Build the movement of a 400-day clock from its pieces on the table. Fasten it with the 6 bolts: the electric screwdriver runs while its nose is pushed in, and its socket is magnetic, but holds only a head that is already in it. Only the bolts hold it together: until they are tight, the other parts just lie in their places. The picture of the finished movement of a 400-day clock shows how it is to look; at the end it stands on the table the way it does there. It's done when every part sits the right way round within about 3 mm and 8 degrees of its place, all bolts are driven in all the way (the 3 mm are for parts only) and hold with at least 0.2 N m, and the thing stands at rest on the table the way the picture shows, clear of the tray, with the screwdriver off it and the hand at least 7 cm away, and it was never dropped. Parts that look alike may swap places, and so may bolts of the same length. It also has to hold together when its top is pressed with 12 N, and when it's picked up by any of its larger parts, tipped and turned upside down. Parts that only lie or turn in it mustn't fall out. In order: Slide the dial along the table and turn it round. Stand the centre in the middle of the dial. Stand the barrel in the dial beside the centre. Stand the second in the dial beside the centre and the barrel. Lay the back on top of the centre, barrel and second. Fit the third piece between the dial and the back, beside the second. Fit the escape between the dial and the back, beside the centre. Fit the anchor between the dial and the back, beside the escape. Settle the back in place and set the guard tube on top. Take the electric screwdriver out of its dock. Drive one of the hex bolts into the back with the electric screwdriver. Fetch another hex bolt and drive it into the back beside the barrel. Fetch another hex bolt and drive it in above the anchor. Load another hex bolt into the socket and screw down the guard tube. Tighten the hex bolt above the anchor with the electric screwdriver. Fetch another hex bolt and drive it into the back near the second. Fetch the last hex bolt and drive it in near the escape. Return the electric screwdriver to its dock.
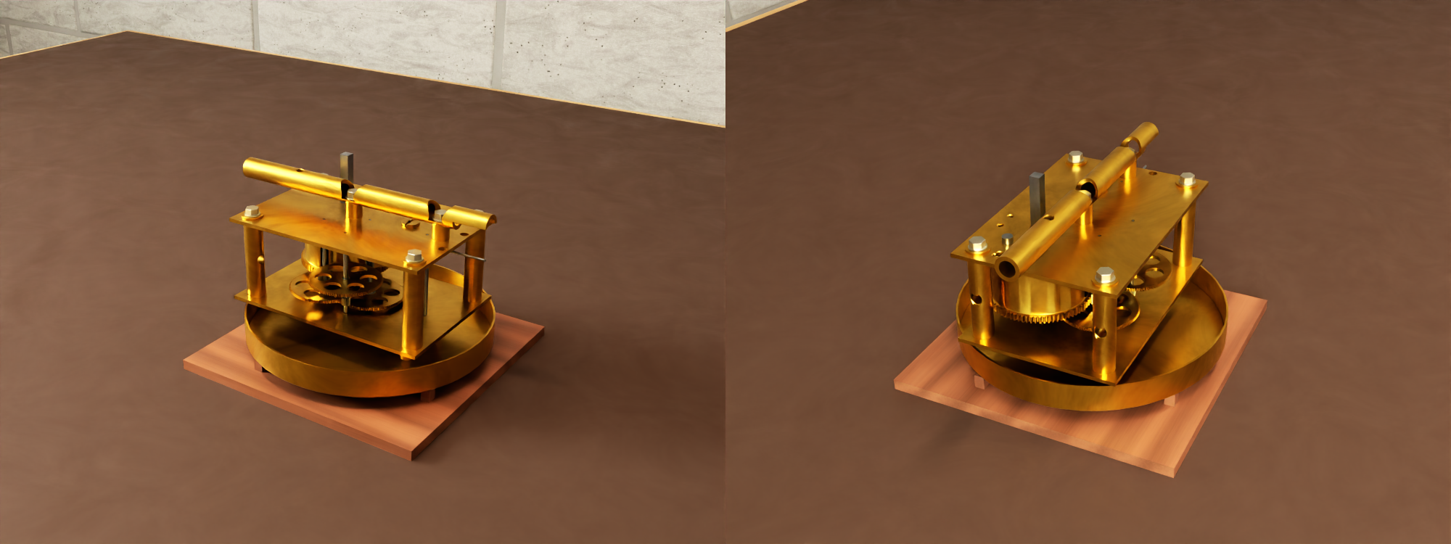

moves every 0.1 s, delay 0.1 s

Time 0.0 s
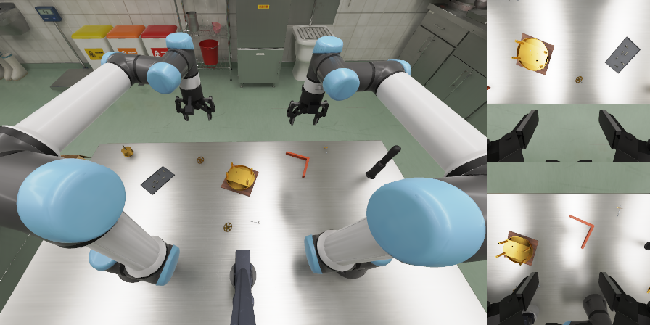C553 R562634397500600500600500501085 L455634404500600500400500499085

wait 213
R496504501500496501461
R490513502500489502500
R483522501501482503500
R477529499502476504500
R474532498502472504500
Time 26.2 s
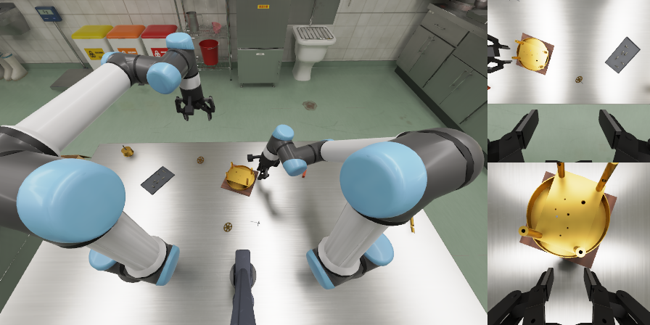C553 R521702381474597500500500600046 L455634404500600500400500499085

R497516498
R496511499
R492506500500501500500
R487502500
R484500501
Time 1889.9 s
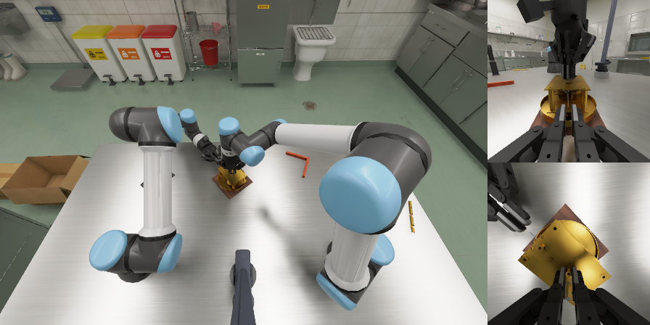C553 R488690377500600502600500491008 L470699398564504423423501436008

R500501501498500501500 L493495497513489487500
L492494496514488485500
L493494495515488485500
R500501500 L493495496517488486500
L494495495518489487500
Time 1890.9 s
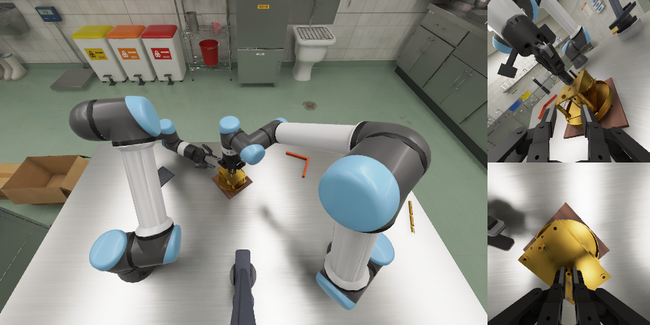C553 R488690377499600499600501491009 L464694393589503455467572438037

L497496494521491489500
L498497495521491490500
L499498496521492492500
L501500497522494493500
L502500497523495494500
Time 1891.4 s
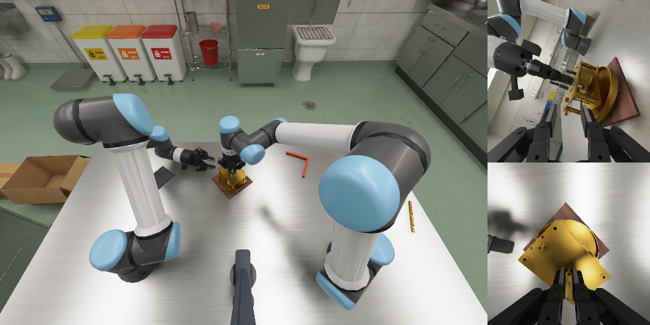C553 R488690377499600500600501491009 L463693391596500471490595469037

L503501497524495494500
L503501498524494494500
L502501498523494495500
L502500499519495496500
hold
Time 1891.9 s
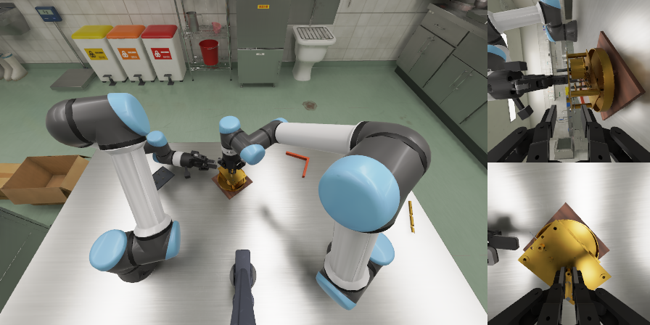C553 R488690377499600500600501491009 L464693389598500481502599512037

L500500500502500499500
hold
L500500500500500500500
hold
hold
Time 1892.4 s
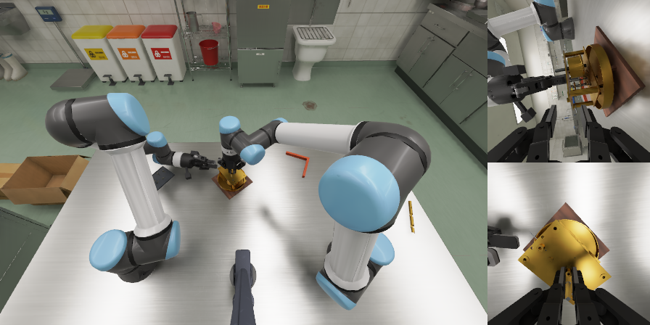C553 R488690377499600500600501491009 L465693389598500482503598517037

hold
hold
hold
hold
hold
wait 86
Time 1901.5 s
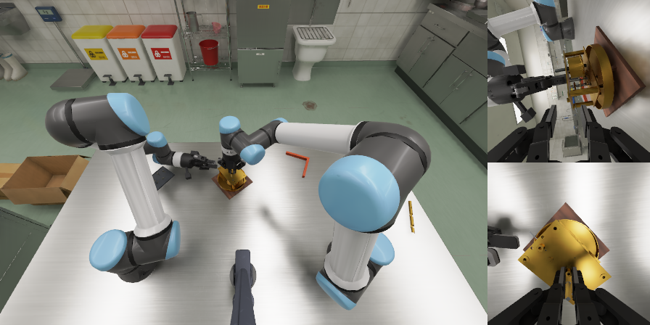C553 R488690377499600500600501491009 L465693389598500482503598517037

hold
hold
hold
hold
hold
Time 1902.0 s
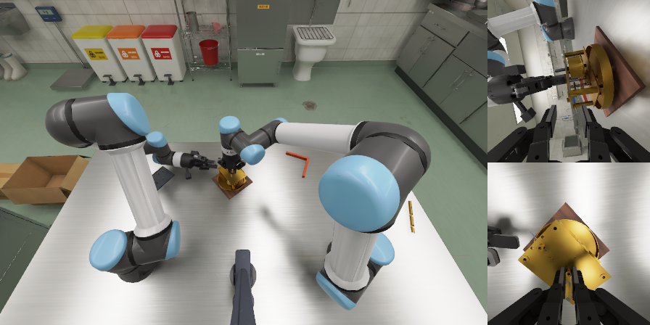C553 R488690377499600500600501491009 L465693389598500482503598517037

hold
hold
hold
hold
hold
hold
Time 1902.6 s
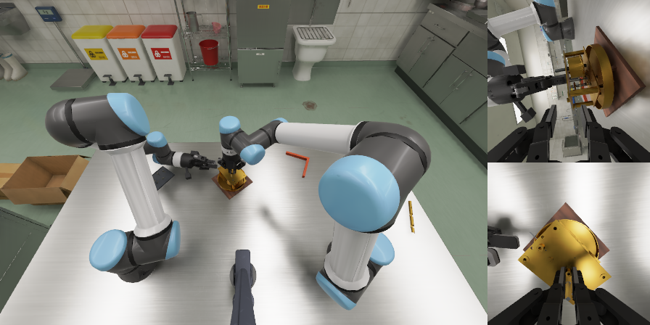C553 R488690377499600500600501491009 L465693389598500482503598517037

hold
hold
hold
hold
hold
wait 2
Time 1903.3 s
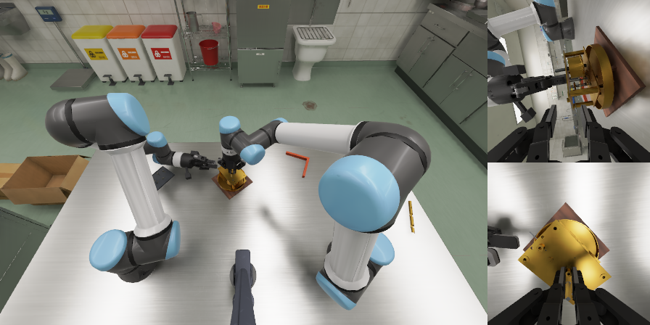C553 R488690377499600500600501491009 L465693389598500482503598517037

hold
hold
hold
hold
hold
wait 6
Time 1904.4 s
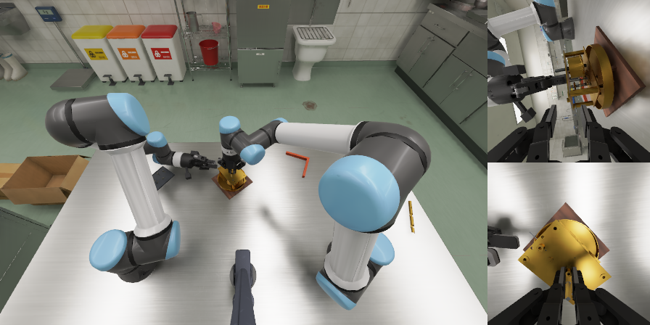C553 R488690377499600499600501491009 L465693389598500482503598517037

hold
hold
hold
hold
hold
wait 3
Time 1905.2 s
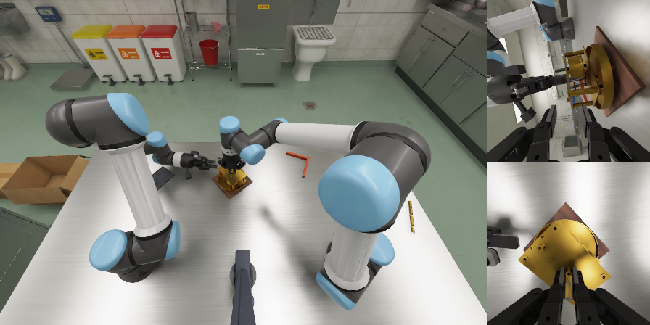C553 R488690377499600499600501491009 L465693389598500482503598517037

hold
hold
hold
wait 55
R500500500499500500500
R500500500498500500500
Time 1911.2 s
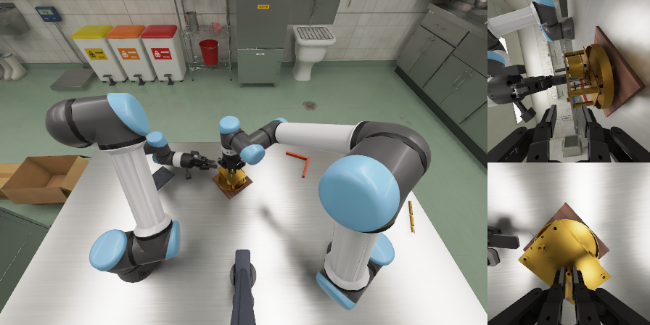C553 R488690377499600499600501491009 L465693389598500482503598517037

R500501500498500501500
hold
hold
hold
hold
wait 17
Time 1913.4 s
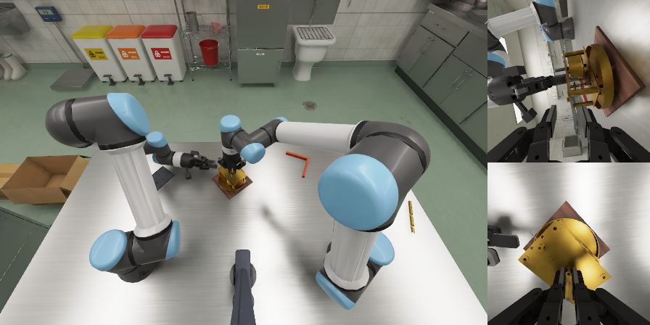C553 R488690377498600497600502491008 L465693389598500482503598517037

hold
hold
hold
hold
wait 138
L499500500494501502500
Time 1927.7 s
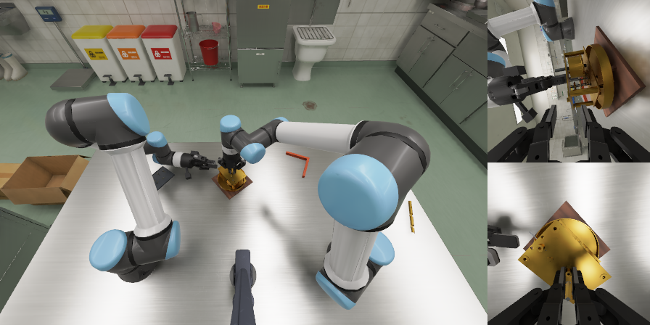C553 R488690377498600497600502491008 L465693389598500482503598517037

L498500501487503503500
L498499502484504504500
L498499501484504504500
L498499501483504504500
L498500501483503504500
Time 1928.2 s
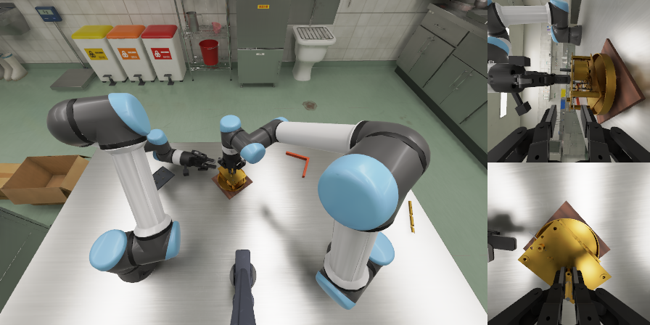C553 R488690377498600497600502491008 L464693390597501476497600492037

L498500501484503504500
L498499502484504504500
L499500502483505505500
L499500503483505505500
L501501503485505506500
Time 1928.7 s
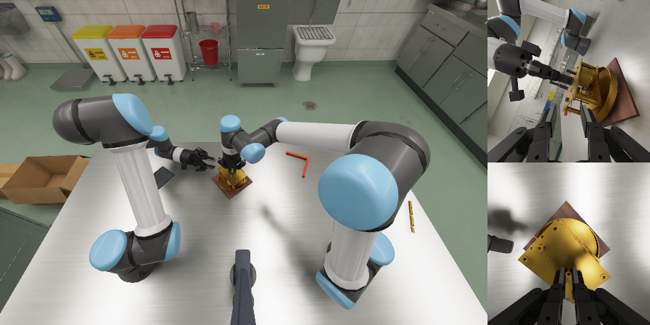C553 R488690377498600497600502491008 L463693391595501469487592462037

L502502504486506507500
L502503504486506507500
L502503505485507508500
L502502505485507508500
L502502504485507507500
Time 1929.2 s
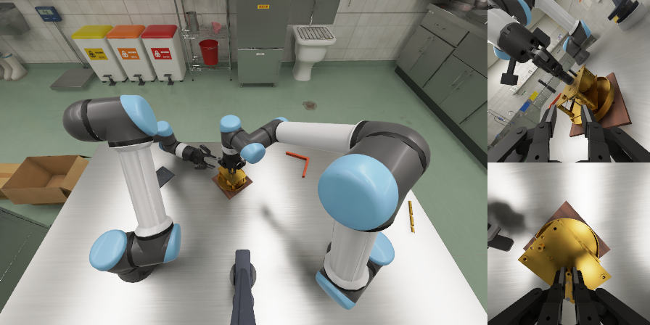C553 R488690377498600497600502491008 L464694393590504458469575441037

L502502505486506507500
L502502505486506507500
L502502504486506508500
L502502504486507508500
L503503505486507508500
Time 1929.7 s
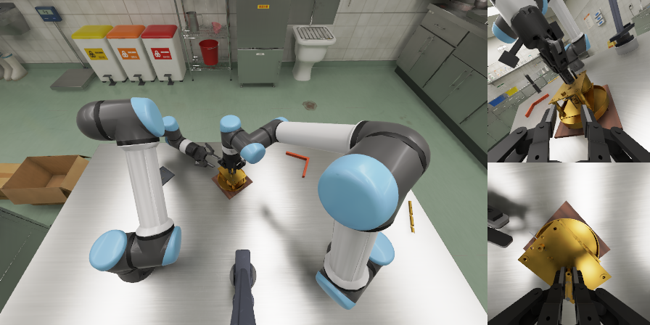C553 R488690377498600497600502491008 L465695396584503446452551428037

L504504504487508509500
L505504503488508510500
L506504504489508510500
L506505503489509510500
L506504503489509511500
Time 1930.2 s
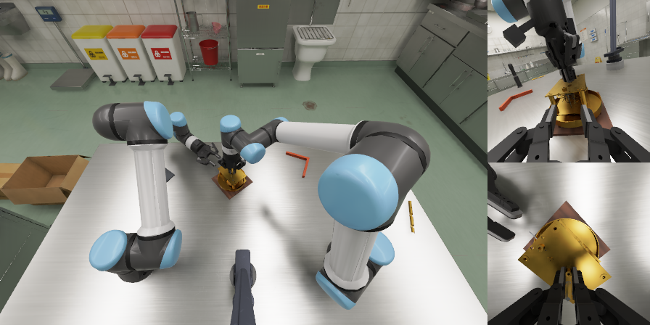C553 R488690377498600497600502491008 L467697398575504434435523428037

L506504503489508511500
L505504503489508510500
L504503502493506506500
hold
L500500500
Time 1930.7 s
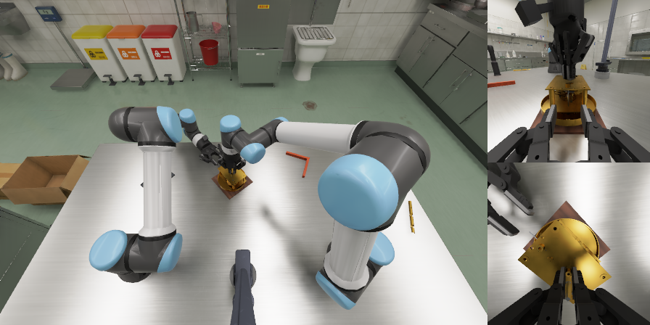C553 R488690377498600497600502491008 L470699399564504423423500436037

hold
hold
hold
hold
hold
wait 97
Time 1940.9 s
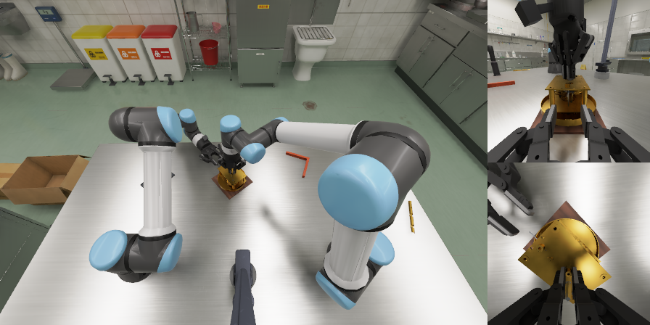C553 R488690377498600497600502491008 L470699399564503423423500436037

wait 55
L501500500
L504499500
L509497500
L511497499
L511497499
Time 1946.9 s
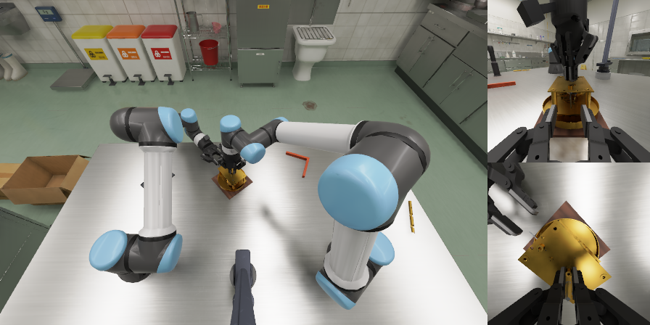C553 R488690377498600497600502491008 L472698399564503423423500436037

L509498497499501500500
L508499495
L506500495500500500500
L504500496
L502500497
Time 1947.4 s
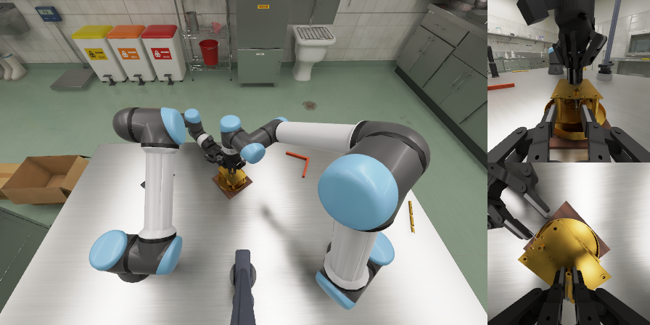C553 R488690377498600497600502491008 L476698397564503423423500436037

L501500499
hold
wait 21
L501500500
L502500501
L502500502
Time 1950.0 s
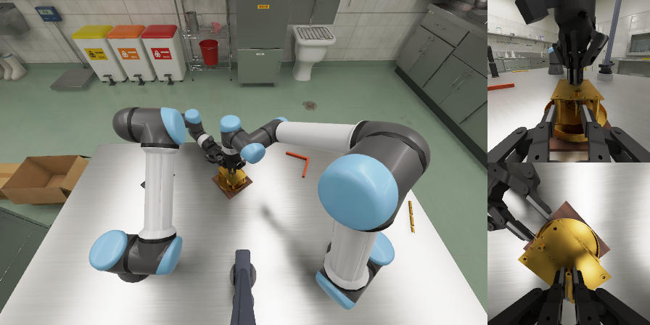C553 R488690377498600497600502491008 L477698396564503423423500436037

L502500502
L502500501
L502500501
L502500502
L502500502
